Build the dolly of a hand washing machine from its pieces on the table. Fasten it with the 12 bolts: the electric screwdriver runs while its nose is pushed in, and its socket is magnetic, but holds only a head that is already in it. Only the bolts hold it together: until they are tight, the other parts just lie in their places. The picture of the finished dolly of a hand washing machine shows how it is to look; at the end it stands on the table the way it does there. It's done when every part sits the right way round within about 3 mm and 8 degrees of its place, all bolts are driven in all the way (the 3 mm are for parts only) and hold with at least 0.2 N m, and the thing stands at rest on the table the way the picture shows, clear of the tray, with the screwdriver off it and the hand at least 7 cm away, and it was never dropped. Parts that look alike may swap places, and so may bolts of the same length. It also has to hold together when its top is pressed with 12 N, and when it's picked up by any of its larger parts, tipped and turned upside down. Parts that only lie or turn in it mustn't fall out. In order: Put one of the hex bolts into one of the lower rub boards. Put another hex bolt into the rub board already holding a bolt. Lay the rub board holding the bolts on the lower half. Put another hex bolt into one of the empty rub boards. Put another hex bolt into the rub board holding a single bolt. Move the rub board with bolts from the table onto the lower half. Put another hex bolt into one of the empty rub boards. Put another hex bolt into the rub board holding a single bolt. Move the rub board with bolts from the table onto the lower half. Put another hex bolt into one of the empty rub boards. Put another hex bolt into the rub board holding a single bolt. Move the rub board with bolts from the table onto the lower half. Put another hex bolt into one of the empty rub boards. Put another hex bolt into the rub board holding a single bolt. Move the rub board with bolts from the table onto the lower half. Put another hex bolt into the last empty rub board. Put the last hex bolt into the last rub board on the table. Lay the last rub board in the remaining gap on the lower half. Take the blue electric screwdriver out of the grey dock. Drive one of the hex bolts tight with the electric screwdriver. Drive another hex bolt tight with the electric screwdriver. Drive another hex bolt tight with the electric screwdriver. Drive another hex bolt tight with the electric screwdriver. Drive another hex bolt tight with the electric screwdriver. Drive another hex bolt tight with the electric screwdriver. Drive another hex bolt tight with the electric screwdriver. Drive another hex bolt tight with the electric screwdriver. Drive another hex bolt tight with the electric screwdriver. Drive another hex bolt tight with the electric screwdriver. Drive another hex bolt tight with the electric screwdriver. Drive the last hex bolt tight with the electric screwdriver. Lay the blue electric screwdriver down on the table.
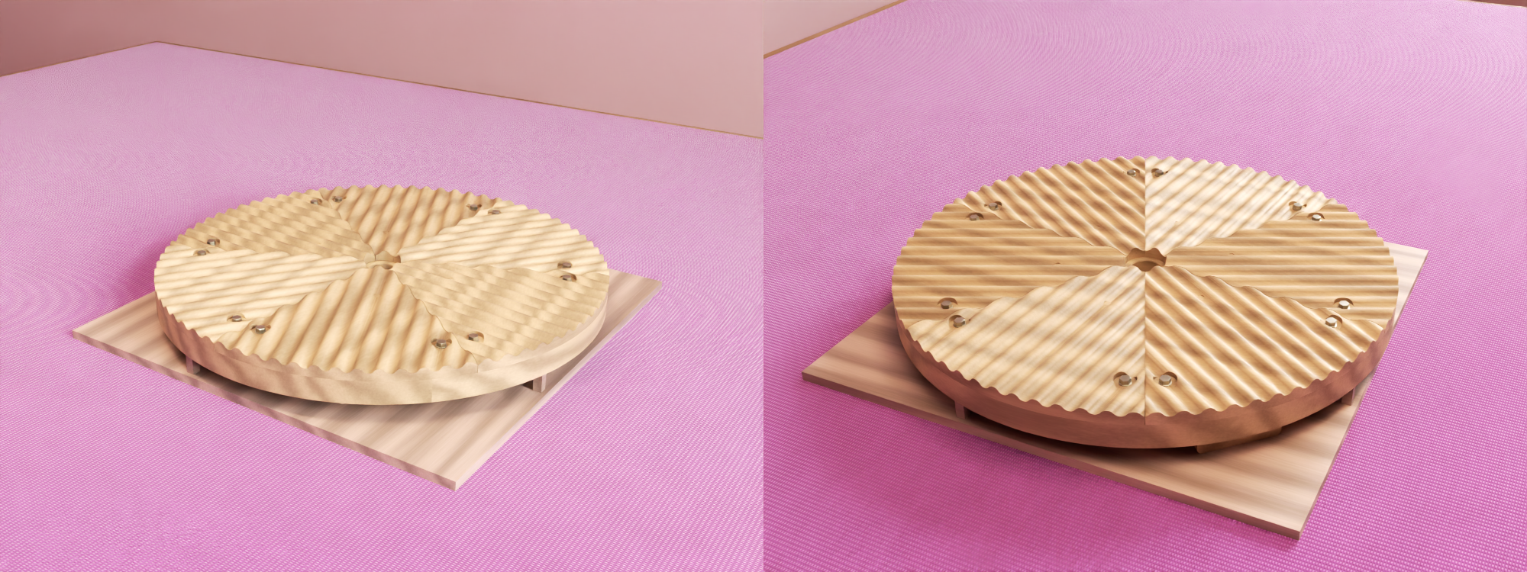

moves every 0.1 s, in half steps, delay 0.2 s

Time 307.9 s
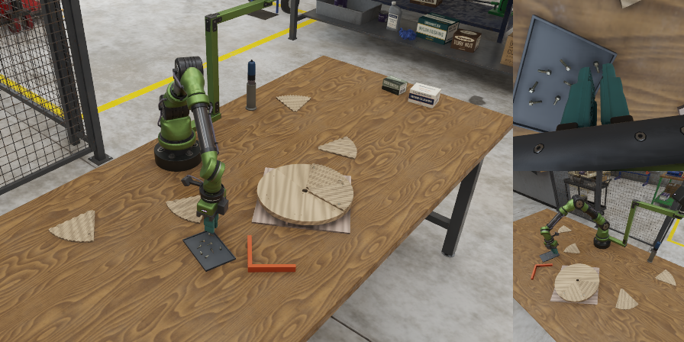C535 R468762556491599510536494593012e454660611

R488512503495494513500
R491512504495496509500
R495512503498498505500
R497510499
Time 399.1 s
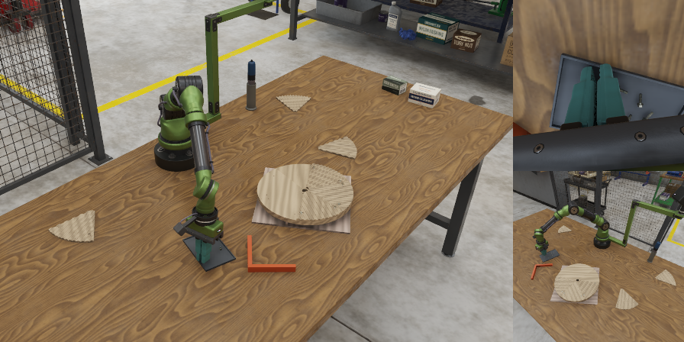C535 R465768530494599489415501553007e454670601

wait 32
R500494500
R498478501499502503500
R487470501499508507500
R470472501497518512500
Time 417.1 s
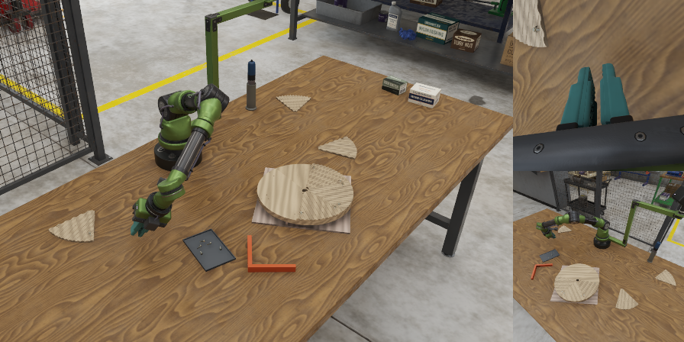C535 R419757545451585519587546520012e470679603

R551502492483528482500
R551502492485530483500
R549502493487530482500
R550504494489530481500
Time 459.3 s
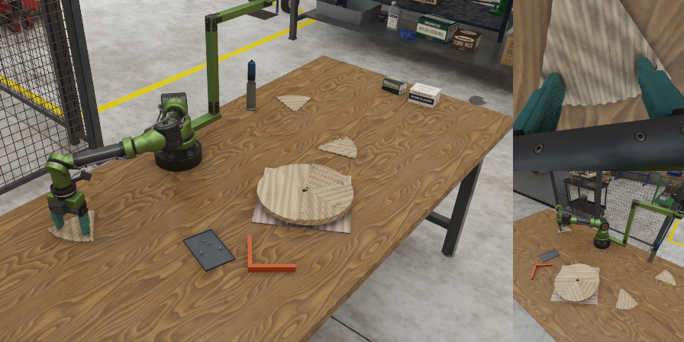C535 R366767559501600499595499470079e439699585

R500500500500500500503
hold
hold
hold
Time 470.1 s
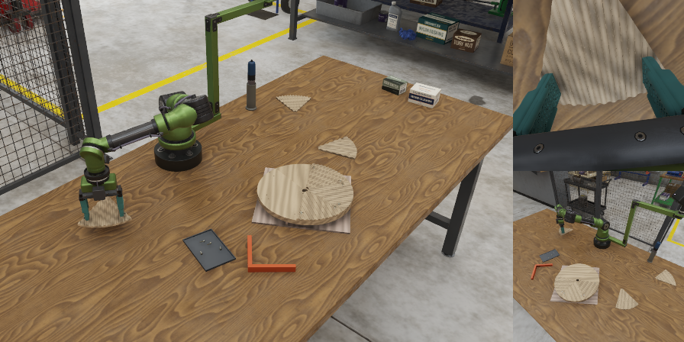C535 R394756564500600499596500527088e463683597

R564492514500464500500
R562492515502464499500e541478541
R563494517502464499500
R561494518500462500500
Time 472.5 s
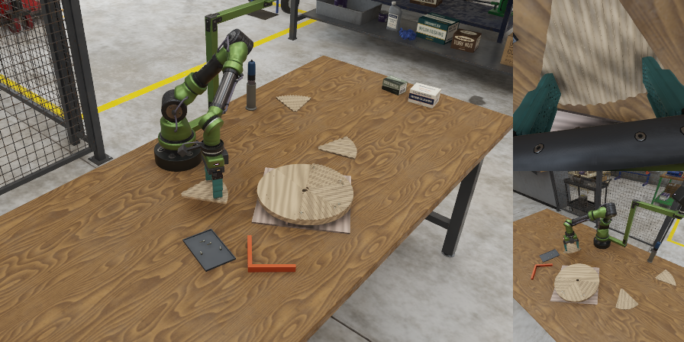C535 R473751593500600500463500593088e487659662

R556496531502464499500e460466518
R555498534500464500500e452464511
R554498535500462500500e453466504
R554498535500462500500e457470498
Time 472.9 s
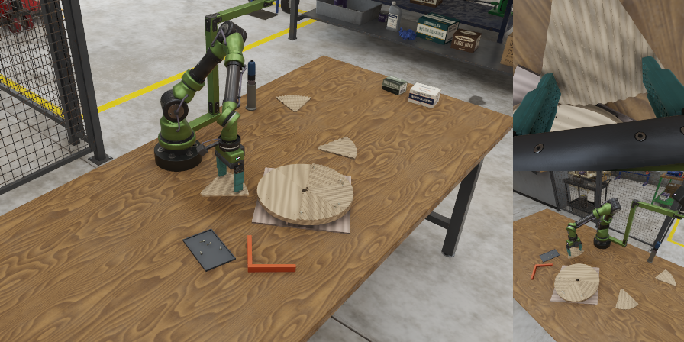C535 R485750600500600500439500579088e479653667

R554498535500464500500e462476493
R554500537500464500500e469480490
R554500537502462499500e474484488
R554500537502462499500e480488485
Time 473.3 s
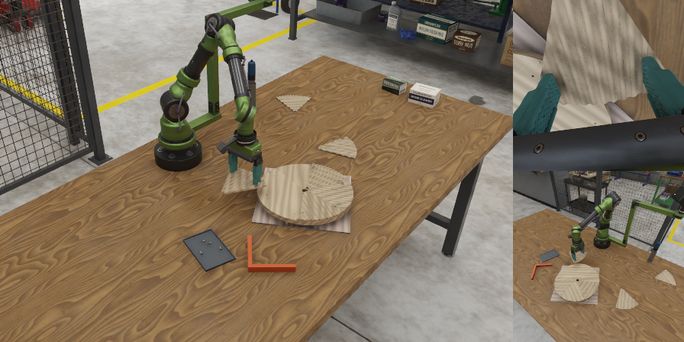C535 R496750608500600500419500559088e471648666

R553500537500464500500e484490485
R552500540500464500500e488494488
R550500541499464498500
R550502541501464497500e504502498
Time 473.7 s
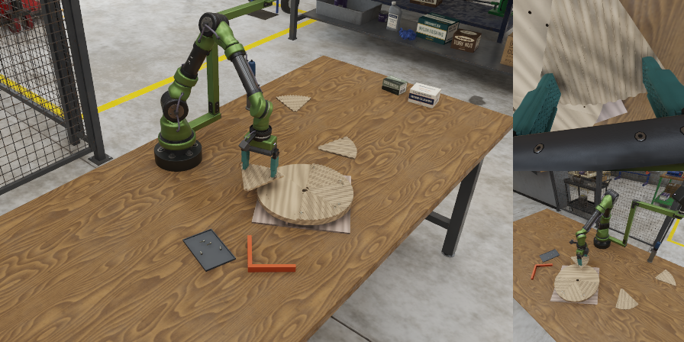C535 R508750616499600501406499534088e468646664

R552502542502462499500
R550500541500462500500e509506496
R548500542500464500500
R549500539500464500500
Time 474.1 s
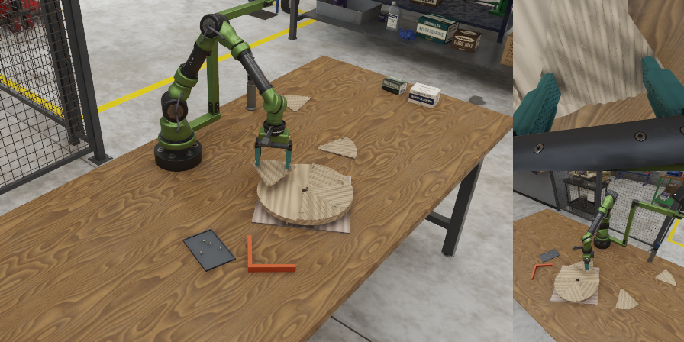C535 R519750625500600501400500507088e469647663

R546502538500464500500
R542504533500468500500
R535508528500474500500
R521516517502482499500
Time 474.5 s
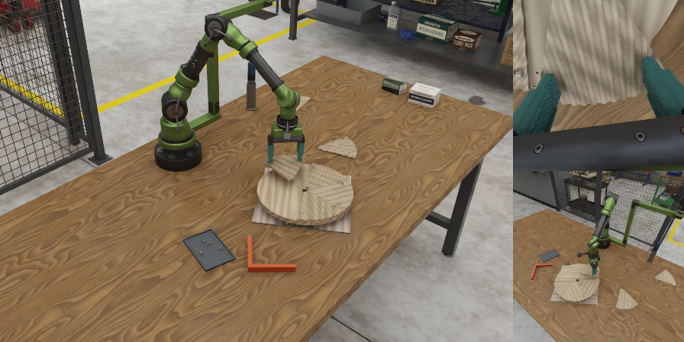C535 R529751633499600500402499481088e473649665

R510518507502490499500
R503512501
hold
R500500500
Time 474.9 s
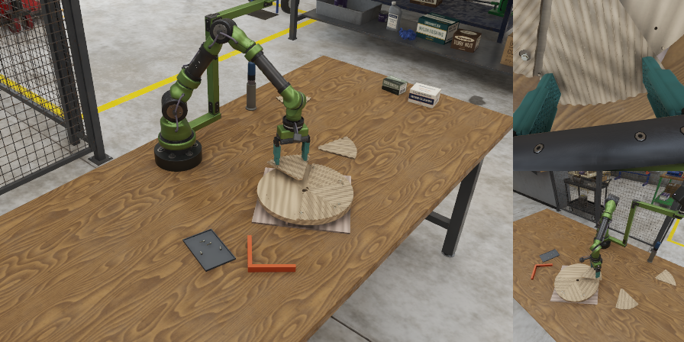C535 R532754635499600501404500472088e476651664

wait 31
R504500494
R510502484
R510504480
R506510484
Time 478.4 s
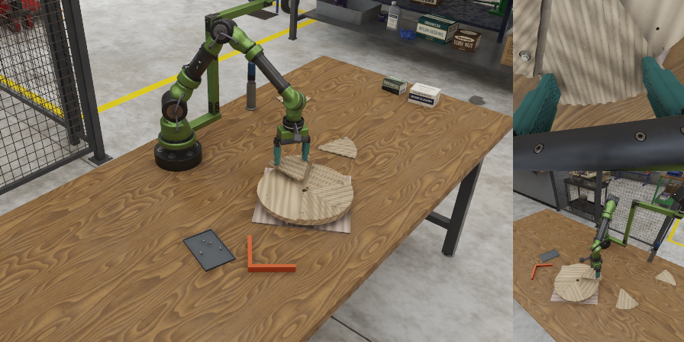C535 R532754634500600501404500472088e477651664

R505512491
R502514495
R501512497
hold
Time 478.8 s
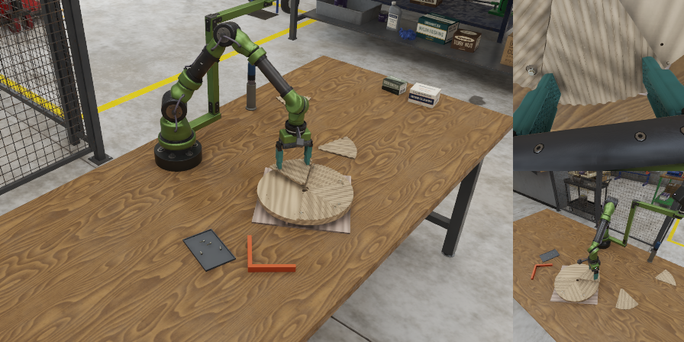C535 R534756631499600501404500472088e479653662

R501504497
hold
R501504497
R500504500
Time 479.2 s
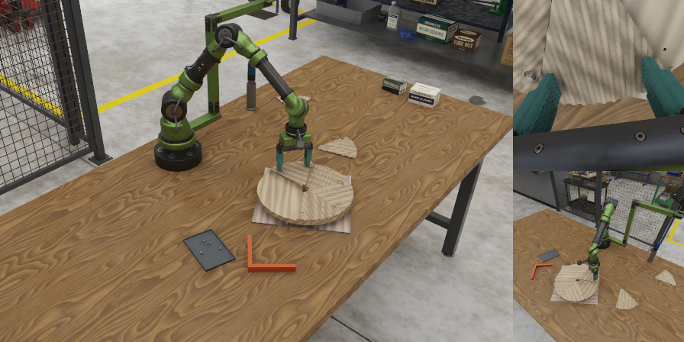C535 R534757631500600501404500472087e480654662

R500504500
R500504500501500502500
hold
hold
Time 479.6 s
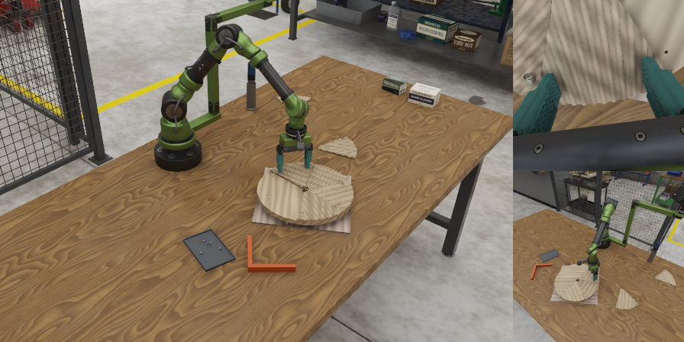C535 R534758631499600501404500472087e481654662

hold
hold
hold
hold
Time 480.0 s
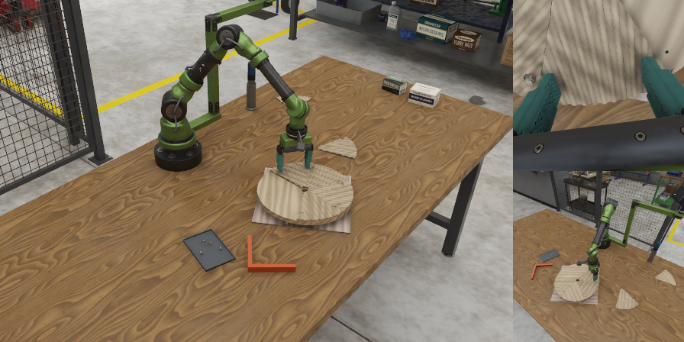C535 R534758631499600502404499472088e481654662

hold
R500502500500500500490
R500500500
R500498500499500498480
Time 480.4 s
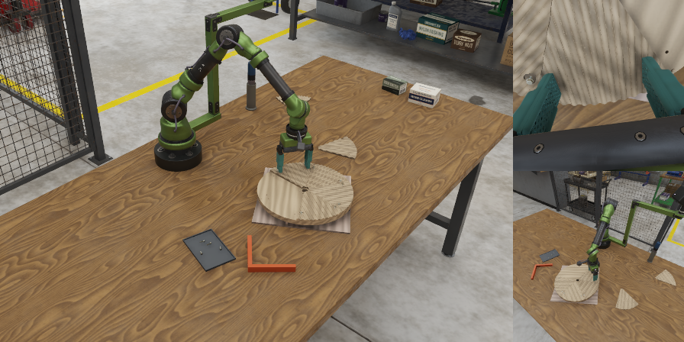C535 R534758631499600502404499472088e481654662

hold
R500498500500500500500
hold
hold
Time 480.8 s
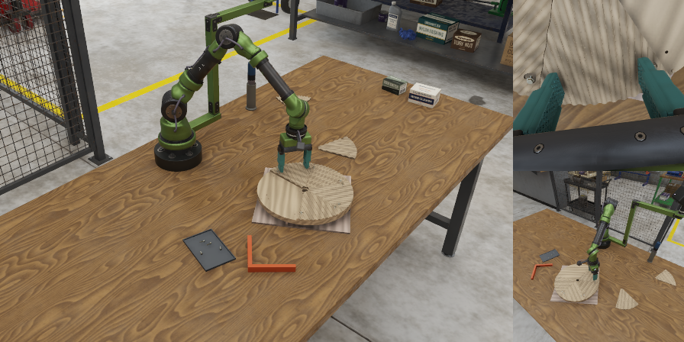C535 R534758631499600501404500472068e481654662

hold
hold
hold
hold
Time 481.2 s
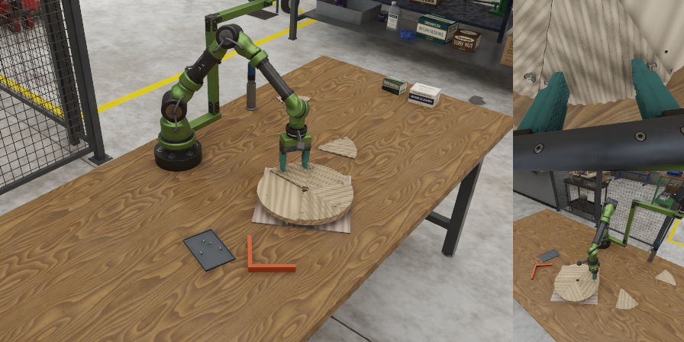C535 R534758631499600501404500472068e481654662

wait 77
R500498500
R499488498500502500500
R499476498500504500460
R497472493500514500460
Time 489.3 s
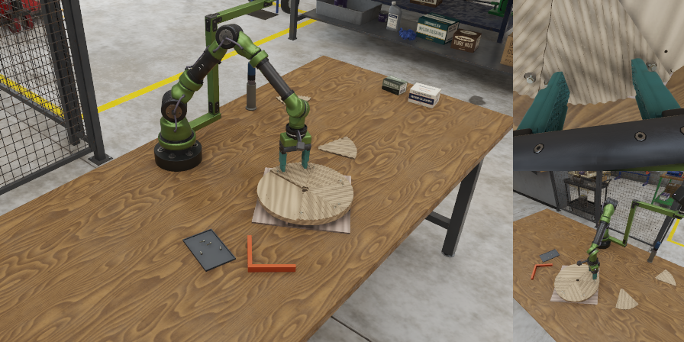C535 R534757631499600501404499473068e480654662

R492478488500526500460
R487488482498532501500e494496507
R485496476498536501460
R483498473500538500473
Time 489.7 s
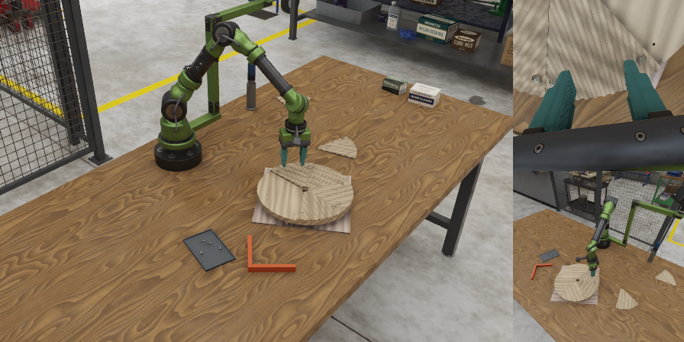C535 R532752628499600501401499489039e478652662

R482498471500538500500
R483498473500536500500
R485500472498536501500
R485500472498538501500e506504504
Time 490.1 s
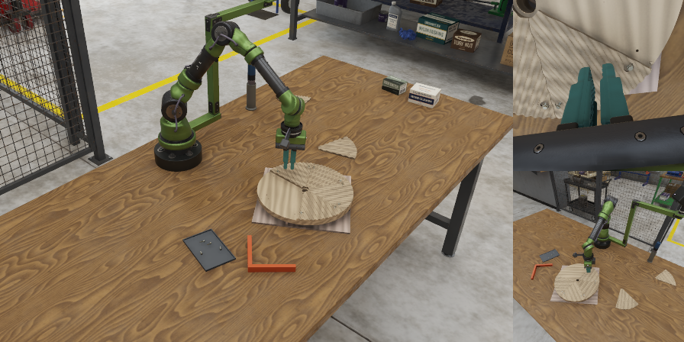C535 R529752622499600501401499517012e478652662

R483500473498538501500
R483498473500538500500
R483498473500536500500
R483500473500536500500
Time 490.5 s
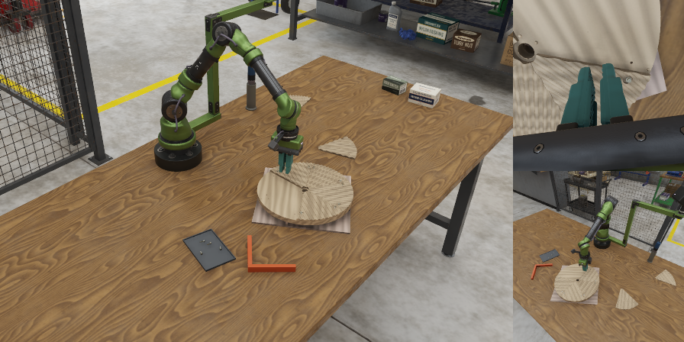C535 R525752616499600501410499544012e478652662

R483500473498538501500
R483500473497538499500
R483500473497536499500e508506503
R483500473500536500500
